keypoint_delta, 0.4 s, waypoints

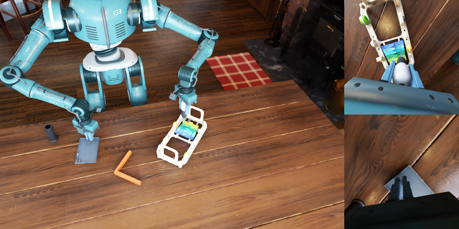R -378 1046 837, 0 100 0, 91 0 -41, 8. L 79 913 912, 0 100 0, -55 0 84, 34. Base. Camera 1074, 2 72 69, 100 -2 0

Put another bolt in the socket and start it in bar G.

R497508493496500502504500499 L500506500519500472481500529 B500500500
